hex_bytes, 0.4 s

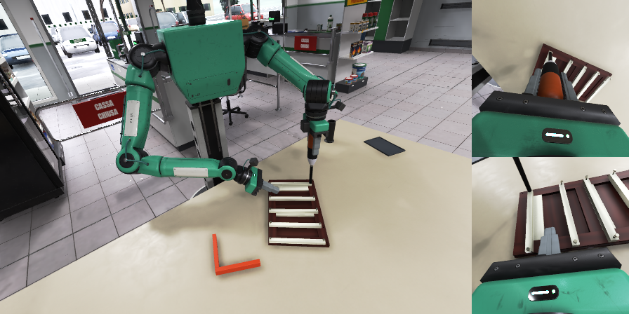R 90 621 682, 84 53 -10, -11 0 -99, 0. L 231 459 709, 0 100 -1, 10 -1 -99, 36. Base. Camera 643, -6 55 83, 99 11 0

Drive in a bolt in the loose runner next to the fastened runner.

800800800800800800FFF80A80C751800800800C39800800800
